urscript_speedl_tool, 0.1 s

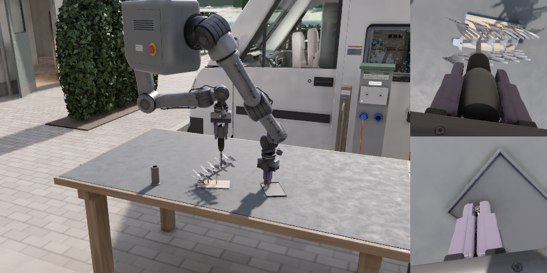R 295 798 1710, 0 100 0, 81 0 -58, 6. L 69 566 1728, 0 100 0, -99 0 10, 37. Base. Camera 820, 0 31 95, 100 1 0

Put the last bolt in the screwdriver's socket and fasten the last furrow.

speedl(in_tool([0.011, 0.027, -0.018, 0.01, 0.00, 1.29]), a=5) # right
rq_move(255) # right
speedl(in_tool([-0.002, 0.002, -0.104, 0.00, 0.00, 0.00]), a=5) # left
rq_move(255) # left
set_base([0.000, 0.000, 0.00])
